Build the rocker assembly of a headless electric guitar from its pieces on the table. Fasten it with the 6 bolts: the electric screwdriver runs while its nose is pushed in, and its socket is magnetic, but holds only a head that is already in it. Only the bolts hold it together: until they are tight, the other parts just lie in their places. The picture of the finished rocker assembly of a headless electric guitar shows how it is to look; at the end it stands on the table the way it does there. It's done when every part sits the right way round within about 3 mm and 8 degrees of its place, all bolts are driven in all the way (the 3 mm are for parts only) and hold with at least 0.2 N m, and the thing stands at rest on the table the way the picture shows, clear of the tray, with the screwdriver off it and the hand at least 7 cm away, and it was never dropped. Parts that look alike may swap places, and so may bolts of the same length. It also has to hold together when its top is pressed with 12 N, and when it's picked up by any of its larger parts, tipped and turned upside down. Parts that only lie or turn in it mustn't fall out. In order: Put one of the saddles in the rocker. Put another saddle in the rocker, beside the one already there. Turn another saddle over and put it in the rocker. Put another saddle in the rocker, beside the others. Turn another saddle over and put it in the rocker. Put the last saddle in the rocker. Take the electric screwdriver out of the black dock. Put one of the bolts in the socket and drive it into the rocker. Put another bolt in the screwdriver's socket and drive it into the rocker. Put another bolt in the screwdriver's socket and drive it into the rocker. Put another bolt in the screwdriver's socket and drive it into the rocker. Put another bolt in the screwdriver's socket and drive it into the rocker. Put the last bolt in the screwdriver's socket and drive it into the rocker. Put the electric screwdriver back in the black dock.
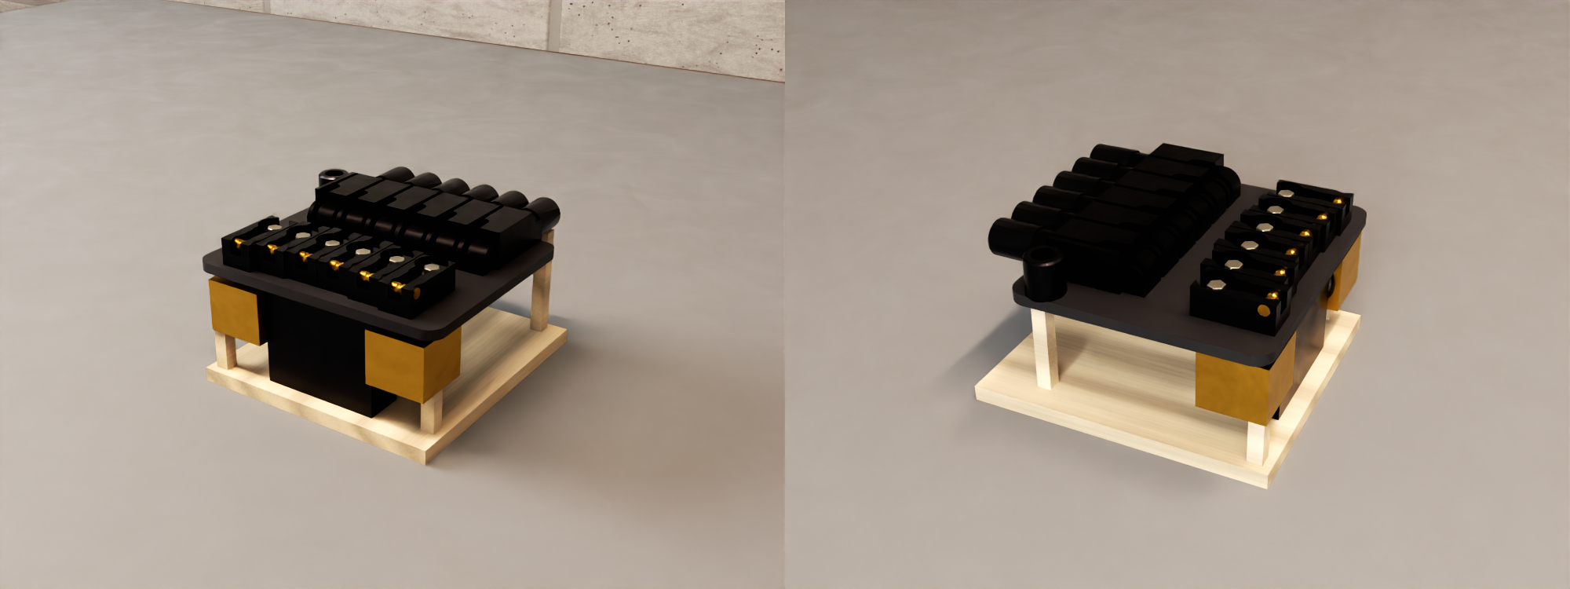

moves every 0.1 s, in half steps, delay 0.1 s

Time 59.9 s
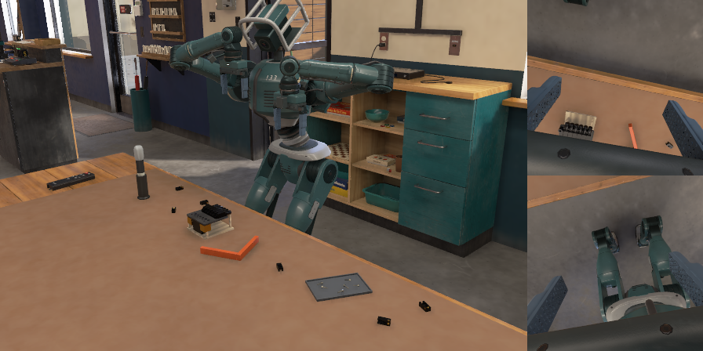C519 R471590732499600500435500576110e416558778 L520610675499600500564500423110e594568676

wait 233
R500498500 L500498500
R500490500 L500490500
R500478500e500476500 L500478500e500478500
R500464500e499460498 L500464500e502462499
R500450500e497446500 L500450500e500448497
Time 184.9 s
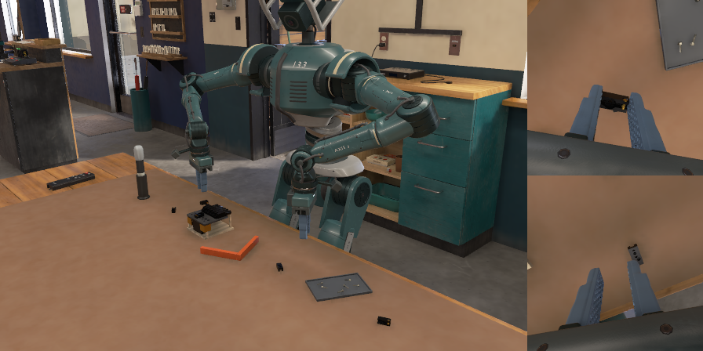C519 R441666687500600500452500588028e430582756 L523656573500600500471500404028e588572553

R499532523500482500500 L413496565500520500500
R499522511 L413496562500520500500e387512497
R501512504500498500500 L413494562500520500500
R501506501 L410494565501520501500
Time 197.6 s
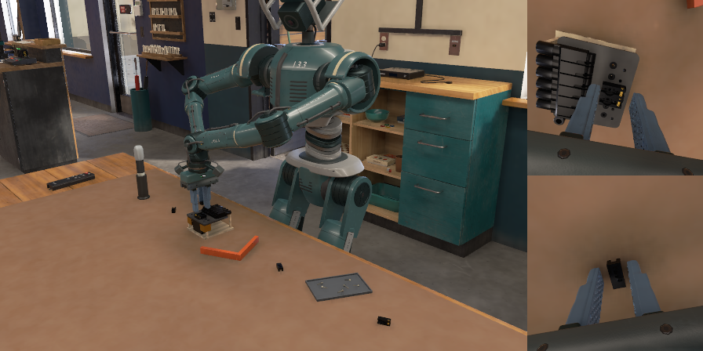C519 R441681692500600500441500581028e432586756 L448660629500600501422500437033e505585586

R500500500500500500473
hold
hold
hold
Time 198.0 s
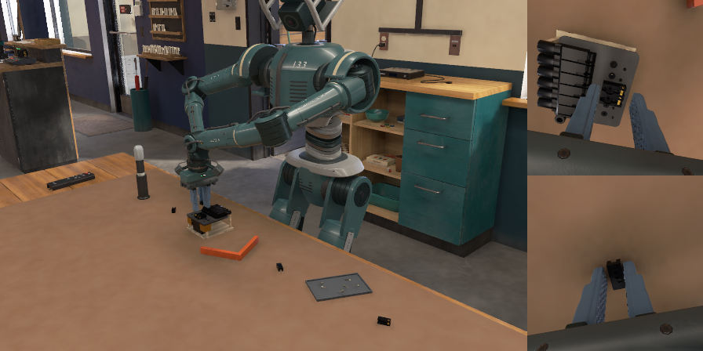C519 R441681692500600500441500581015e432586756 L448660629500600501422501437033e505585586

hold
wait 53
R500498500 L500498500500500500509
R501492501 L501496499501502501500
R501484501 L503494497504502504500
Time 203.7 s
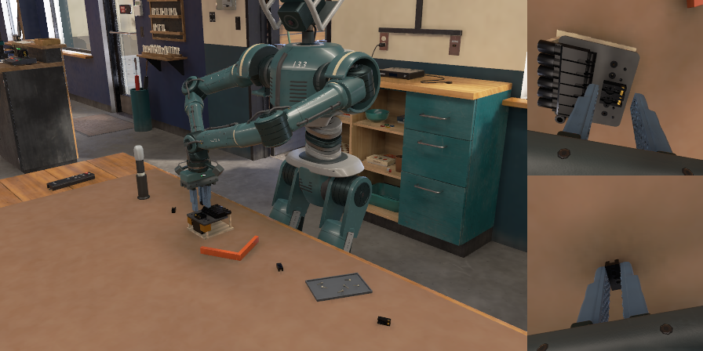C519 R441681692500600500441500581013e432586756 L448659629500600501422501437040e505585586

R501472499499502499500 L506492495507504507500
R503464492496506496500 L507490493508508512500
R507464481493514493500 L509488492511510515500
R510468472491520487500 L510488491513510515500
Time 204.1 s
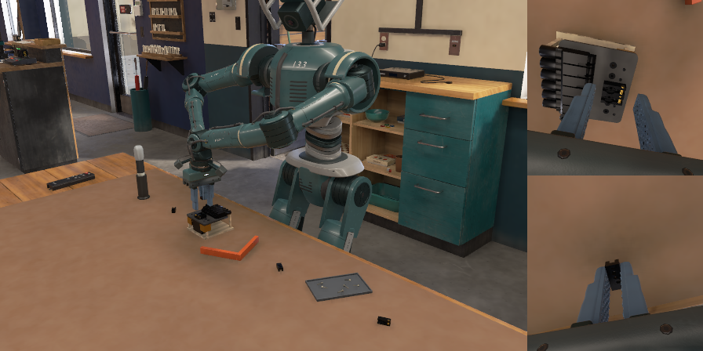C519 R442675691502600498443503582013e432584758 L449658628493600506419498441042e508585581

R513474464488524484500 L512486489515512516500
R513476458487528480500 L513484488515512519500
R512476457487530477500 L515482489513512520500
R511476458488530478500 L515482489513512520500
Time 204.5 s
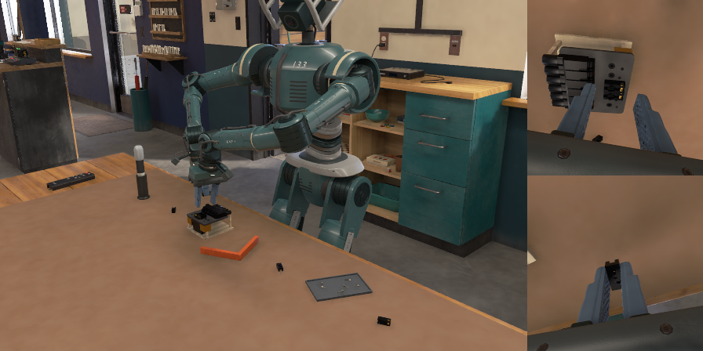C519 R444669684513598488461516591013e432582758 L452654626481597517415493447042e517585572

R513476458488528478500 L515482489513512520500
R516476458490528477500 L515484489513512520500e550498466
R516478458490528474500 L516484491513512520500
R516478458491528473500 L516484491512512519500
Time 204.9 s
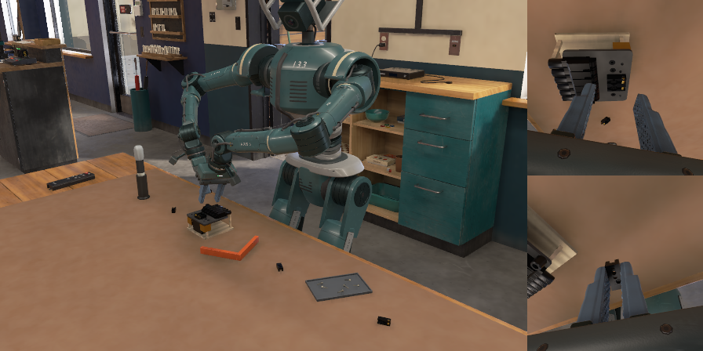C519 R447664675526594477485528595013e432583757 L455651623469591528413484454042e528585564

R518478457491528473500 L516482491510512520500
R516478456494526473500 L515480489512510522500
R514476455494526473500 L515482489512510522500
R513476458496524471500 L513482488510510523500
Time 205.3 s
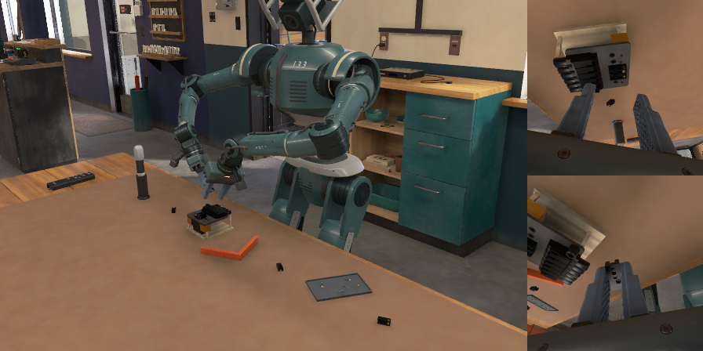C519 R451659665538586466510533594013e431584755 L458647621458582538412474459042e539586559

R513476458496524469500e494506484 L513480488510510523500
R515476460496524469500 L515478489510510523500
R515476460497524470500 L515478489510510523500
R513474461499522469500 L515480489510510523500
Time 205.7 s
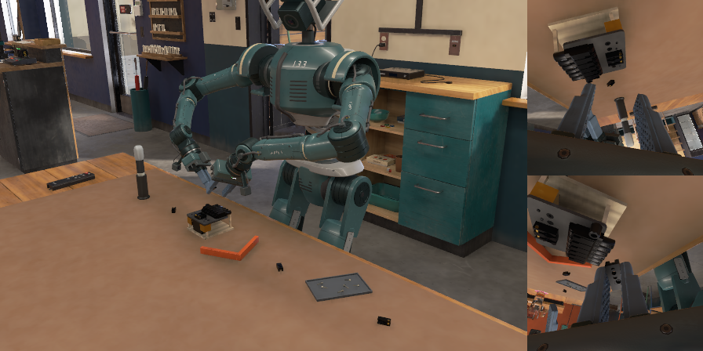C519 R454654657549575455534531589013e430586752 L461643619448571547415462464042e550586555

R512472460500520467500 L515480489510508523500
R512472460500520467500 L516480488509508525500
R512474460499518466500 L518482487509508525500
R511474458500518465500 L518480487509508525500
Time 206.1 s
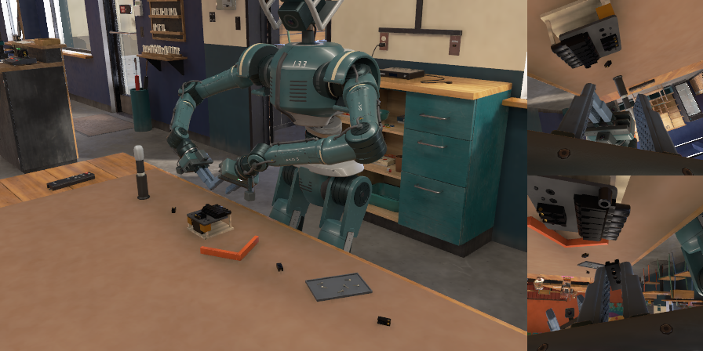C519 R457649648558562448553520582013e429589749 L464638616440558555420450466042e560587554

R512474460503516465500 L516480488509506525500
R513474458503516465500 L516480488507506526500
R513474458503514465500 L516480488507506526500
R512472460502514463500 L518478487507506526500
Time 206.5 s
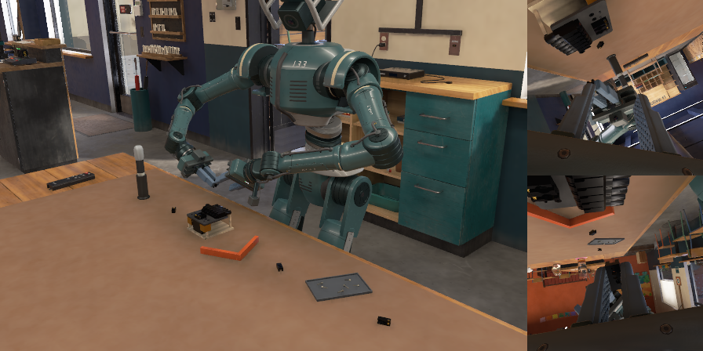C519 R459643639566547441565503576013e429594744 L468634614434543561429438466042e571591555

R510472461502512463500 L518478487507506526500
R512474462505510463500 L516478488507504526500
R510474461505510463500 L515480487507504526500
R509474459505508463500 L513480488506504527500
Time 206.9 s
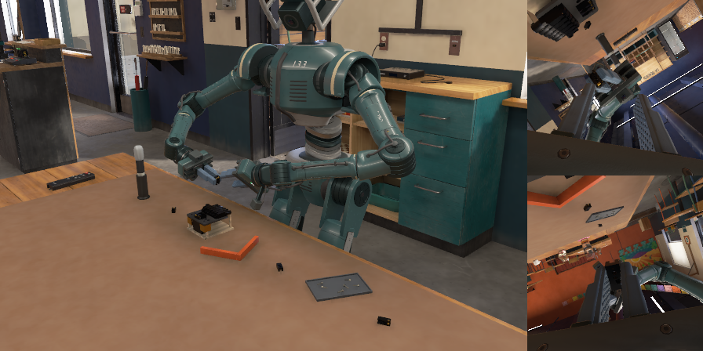C519 R462637631571530437569482570013e430599739 L471630611429527565440428464042e581599560

R509476459505508463500 L513480491506502527500
R512474460505506463500e516538470 L512482495506502522500
R513474461505504461500e524550470 L504486499505502517500
R513474464505502463500e530552470 L497490503504500513500e503532521
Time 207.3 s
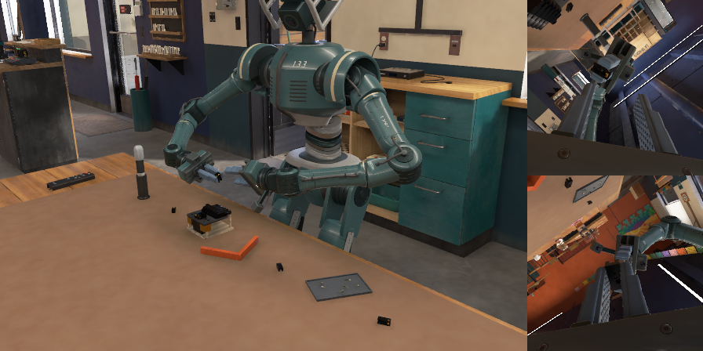C519 R464632622574512434565461565013e432605732 L473626609427511568453421462042e588605565

R512474468505502466500 L494494505504500510500
R510478472504502472500e525534477 L494496508501500507500
R507486481502500479500 L493498507e495518512
R503492489502500487500e516518488 L494500505
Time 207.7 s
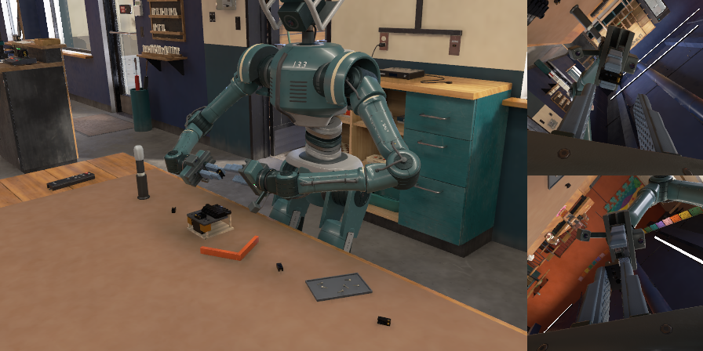C519 R467627616574497433555445563013e437614727 L472624610427505568458418461042e588610569

L497500503
hold
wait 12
L499500501
L494502505501500501500
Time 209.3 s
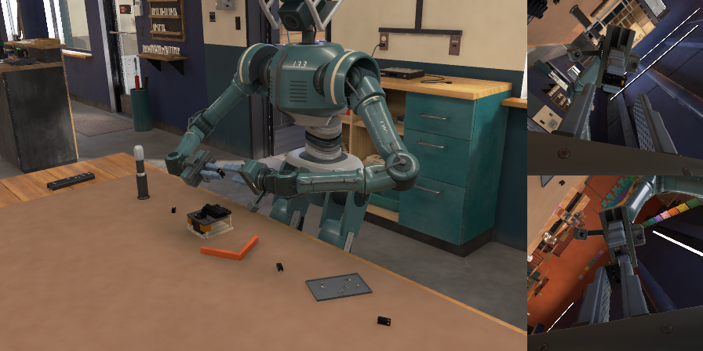C519 R467626615574495433553443563013e439617725 L472624611427505568458418461042e587612570

L490502509
L481506515
L476506519
L476504519
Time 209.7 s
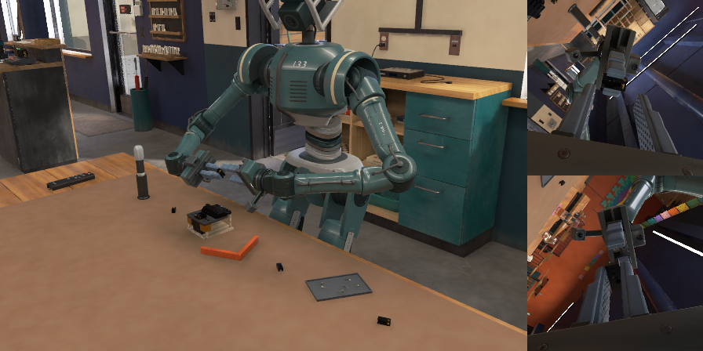C519 R467626615574495433553443563013e439617725 L469625613427505568459418461042e585614571

L482502516
L488502511
L494500508
hold
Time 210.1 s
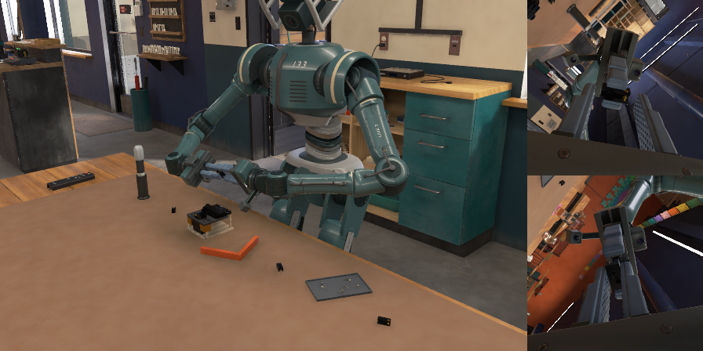C519 R467626615574495433553443563013e439617725 L465626616427505568459418461042e581616572

hold
L500500500500502500460
L500500500500502500460
L500500500500500500460
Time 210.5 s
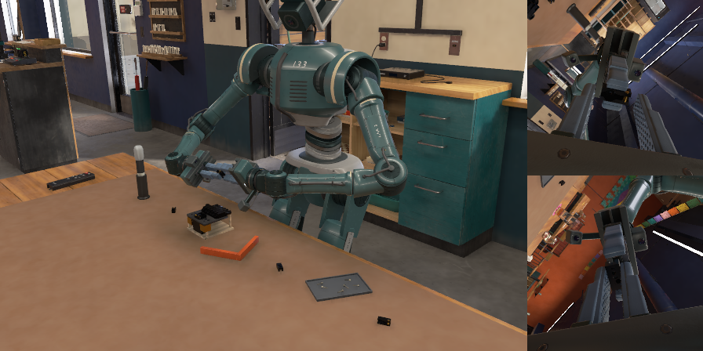C519 R467626615574495433553443563013e439617725 L465626616427505568458418461042e580616572

L500500500500500500467
hold
hold
hold
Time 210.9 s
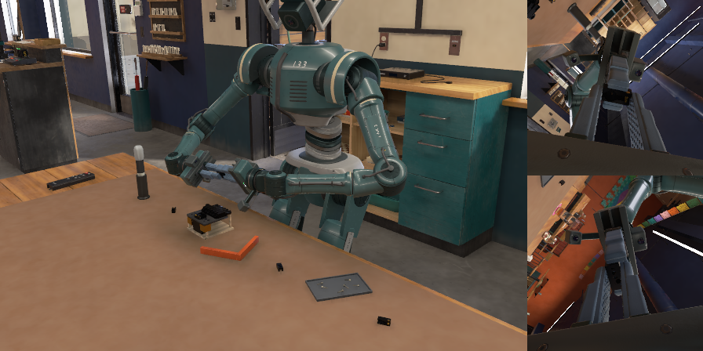C519 R467626615574495433553443563013e439617725 L465626617427505568458418461028e580616572

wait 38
R500502500500500500514
R500502500500500500510
hold
hold
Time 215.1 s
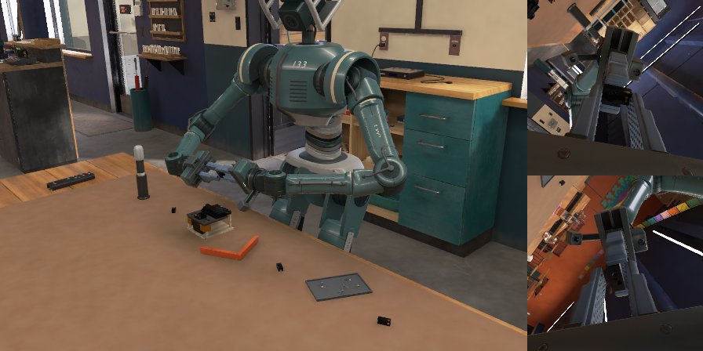C519 R467626615574495433553443563023e439617725 L465625616427505568458418461028e580616572

R500498500
R497498503
R488498508e505506506
R478502517500500503500
R475508526500500508520 L500502500499500499500
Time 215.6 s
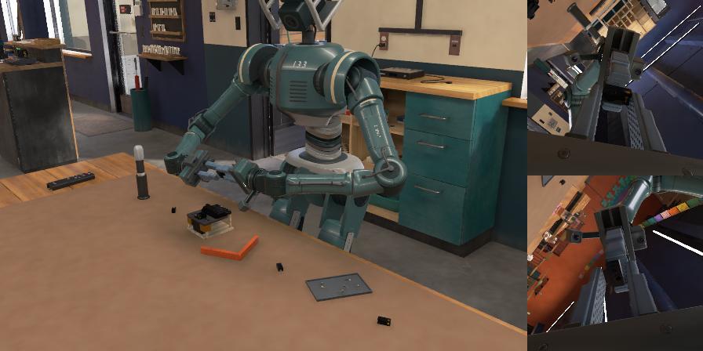C519 R465626616574495433553443563023e439617726 L465626616427505568458418461028e580616572

R472514531499500517500 L497504503499498496500
R473520533500498524500 L491508505498498489500
R473522533501498531500 L485514511495500480500
R473526533501498537500 L481520515493500471500
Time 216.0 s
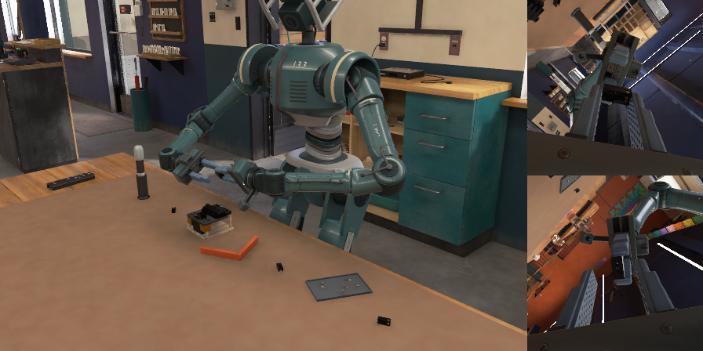C519 R459629623574505433560451563043e438614730 L464627617427510568454420462028e579615570

R470528532501496537500 L479524519490496466500e447436448
R472528531501494537500 L479526519489494464500
R473530533502494538500 L478528517489494461500
R473530535502494538500 L479530519489494461500
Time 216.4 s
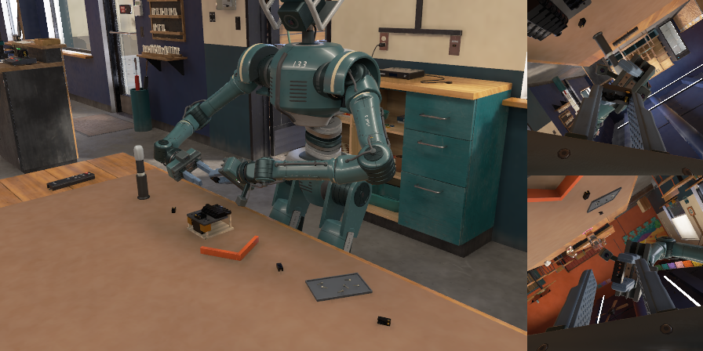C519 R453635629572526436569468565043e435609736 L460632621430532564436431465028e569603561

R471528534502492538500 L481532517489492461500
R471528534501490537500 L482532516491490463500
R474528534502488536500 L481530512489488464500
R474530534505486536500 L480528510486488464500
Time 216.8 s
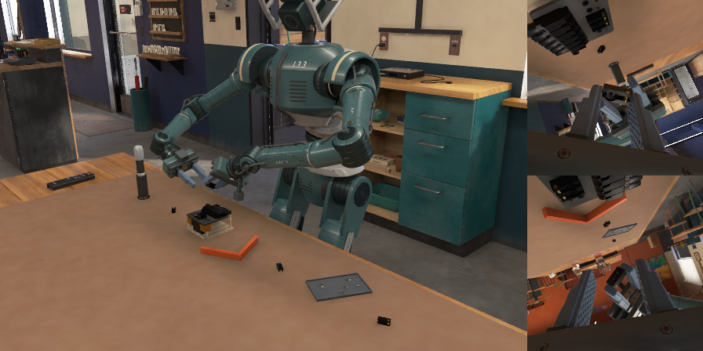C519 R447642637566546440571487569043e433603740 L456639625439554557422448466028e553590556

R473530533505486536500 L480528510486488464500
R471530534502486536500 L480528513486486464500
R471528537504484534500 L482526516486486467500
R471526537507484534500 L482524516486486467500
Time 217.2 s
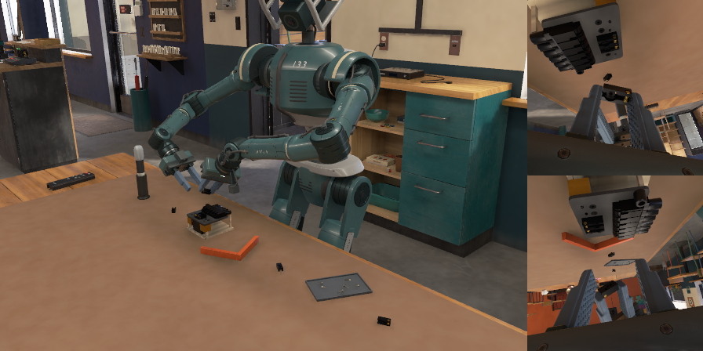C519 R441648644557563448565503576043e431599743 L452645628451574546414466463028e539588559

R471526534507482534500 L482522513486484467500e429482532
R471526534507480531500 L482522513485484468500
R471526537508480530500 L482522513483484469500
R470524535510480532500 L482524513482482468500
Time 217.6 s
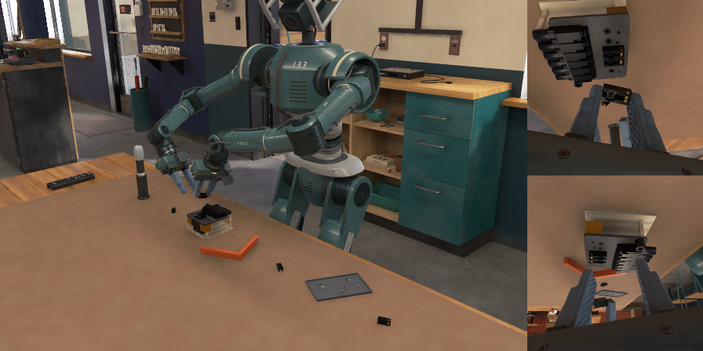C519 R435653652547578459552514584043e430596745 L448649630466588532412482456028e525585566

R470526535510480532500 L482522513482482471500
R471526537508478530500 L484520515480482472500
R471524537510478529500 L482520516480482472500
R471524537513478529500 L481520515480484472500
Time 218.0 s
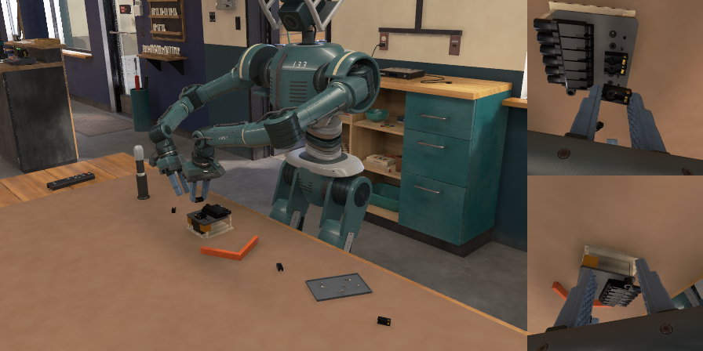C519 R429659659533590470534518592043e430594747 L445654633483597516416494446028e511584578

R468524537514476528500 L485524511481486476500
R468524537513476526500 L491526508485488484500
R468524539514476525500 L495528507489492491500
R468522539516476526500 L498528504493496495500
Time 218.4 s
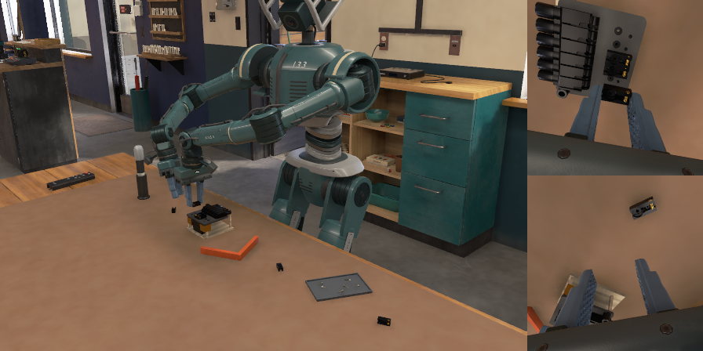C519 R422664667518597484515514598043e430592747 L442659636498600503422500438028e501584592

R471522537517476525500 L500524503
R473524533516478521500 L500516500
R480526526513482515500
R486526518509488510500
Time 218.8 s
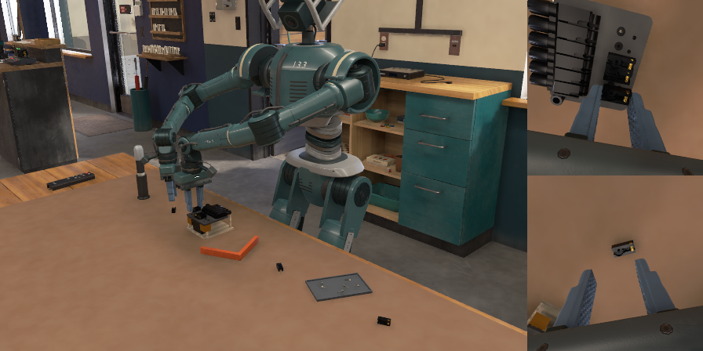C519 R416669675503600497497503600043e429592747 L442663636499600501422500437028e500587596

R494522511505494506500
R497514506 L500500500
hold
R500502500
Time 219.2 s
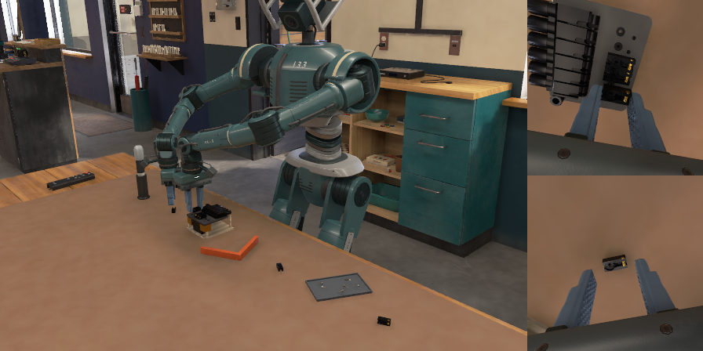C519 R414673677500600500492500600043e430593746 L442663636499600501422500437028e500587595

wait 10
L500502500
L499504501
L500508503
L501510501
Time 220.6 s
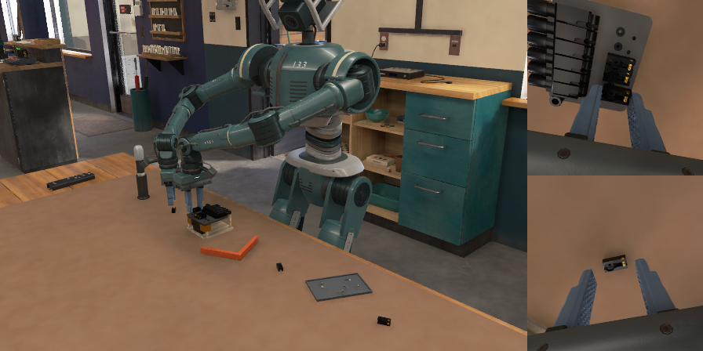C519 R414673677500600500493500600043e430593746 L442664636499600501422500437028e500587596

L501510499
L501510499
L500510500
L499510501
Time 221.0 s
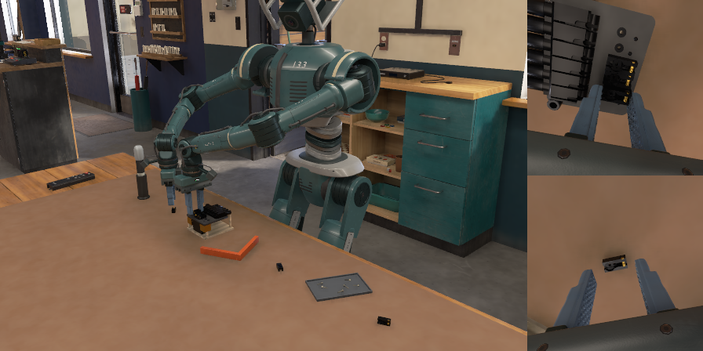C519 R414673677500600500493500600043e430593746 L442666636499600501422500437028e500588596

L499508501
L500508500
hold
hold
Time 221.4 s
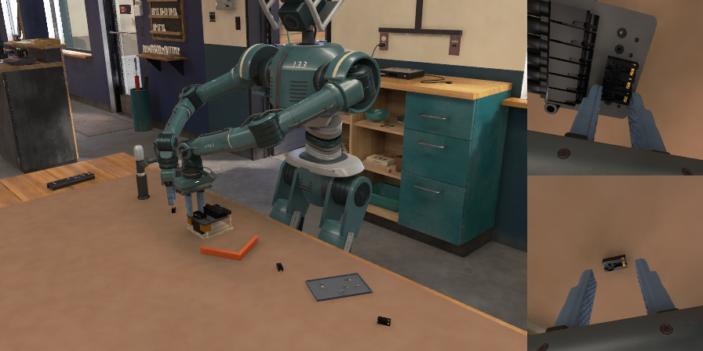C519 R415673677500600500493500600043e430593746 L442667636499600501422500437028e500589597

L500500500
hold
hold
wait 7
L499500501500500500514
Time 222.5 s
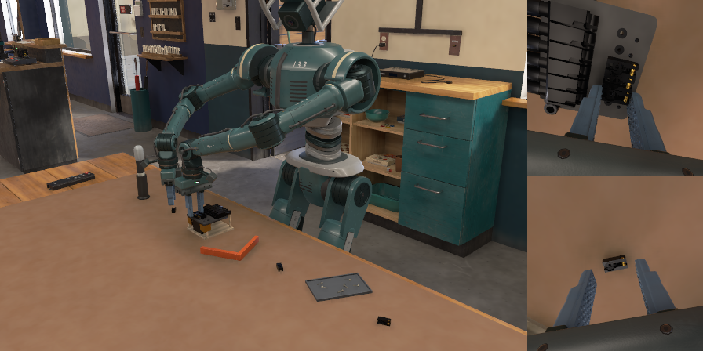C519 R414673677500600500493500600043e430593746 L442667636499600501422500437028e500589597

L499500501500500500505
hold
hold
hold
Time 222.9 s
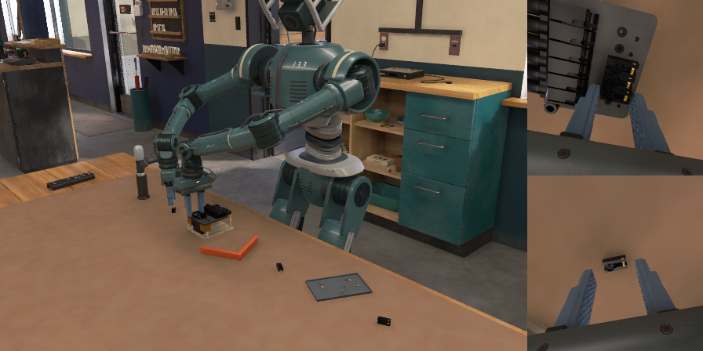C519 R414673677500600500493500600043e430593746 L442667636499600501422500437033e500589597

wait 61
R500502500
R500506500 L501496499
R500514500 L501488499
R501524499 L500478497
R503530497 L500474497
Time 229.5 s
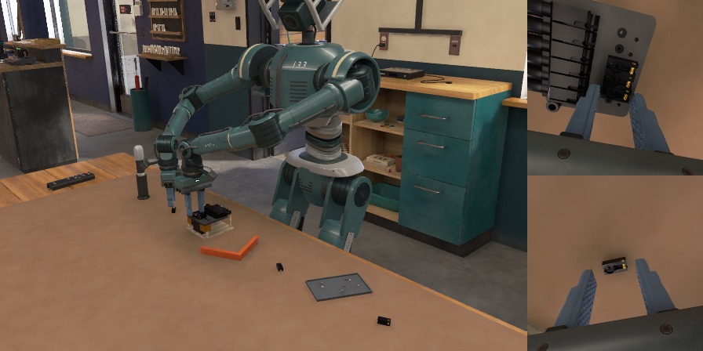C519 R414675677500600500493500600043e430594746 L442666636499600501422500437033e500589596

R501528499 L500472497
R499522501 L500476500
R499514501 L499484501
R499508501 L499492501
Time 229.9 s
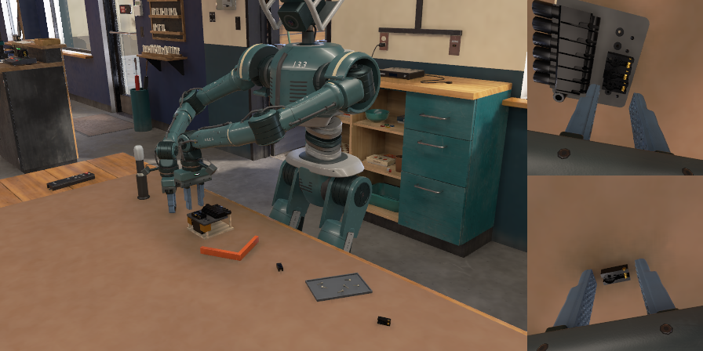C519 R414680677500600500493500600043e430597745 L442660636499600501422500437033e500586594

R500504500
R500502500
L500500500
R500500500500500500460
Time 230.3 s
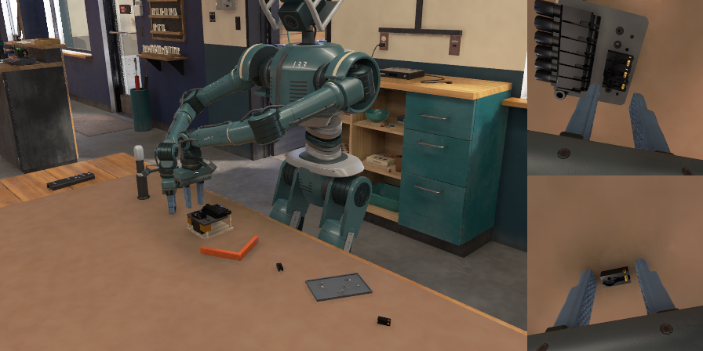C519 R414681677500600500493500600043e431597744 L442660636499600501422500437033e500586594

R500500500500500500460
R500500500500500500460
R500500500500500500467
hold
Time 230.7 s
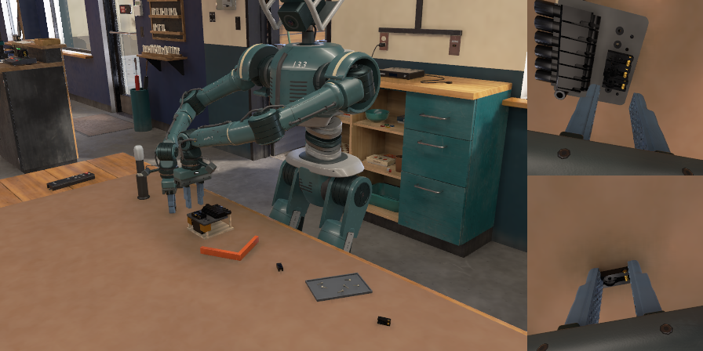C519 R414681677500600500493500600029e431597744 L442660636499600501422500437033e500586594

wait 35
L500500500500500500494
R499496501 L506498495
R499490501 L515496487500502500500
R499480499 L528492469500506500500
